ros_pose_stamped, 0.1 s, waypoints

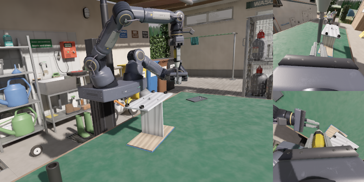R 470 69 369, 0 -1 -100, 67 -74 1, 33. L 465 78 226, 34 -92 -19, -94 -35 0, 10. Base. Camera 929 -908 436, -61 76 -23, 79 61 -7
right_pose: {position: {x: 0.4699, y: 0.0686, z: 0.3690}, orientation: {x: 0.933, y: 0.361, z: 0.000, w: 0.003}}
right_gripper: {position: 0.0327}
left_pose: {position: {x: 0.4654, y: 0.0777, z: 0.2256}, orientation: {x: 0.634, y: -0.441, z: 0.521, w: 0.363}}
left_gripper: {position: 0.0103}
base: {forward: 0.0000, left: 0.0000, turn_left: 0.000}

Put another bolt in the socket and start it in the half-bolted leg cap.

right_pose: {position: {x: 0.4697, y: 0.0679, z: 0.3702}, orientation: {x: 0.931, y: 0.365, z: -0.001, w: 0.001}}
right_gripper: {position: 0.0000}
left_pose: {position: {x: 0.4653, y: 0.0778, z: 0.2254}, orientation: {x: 0.635, y: -0.441, z: 0.518, w: 0.366}}
base: {forward: 0.0001, left: 0.0007, turn_left: 0.000}
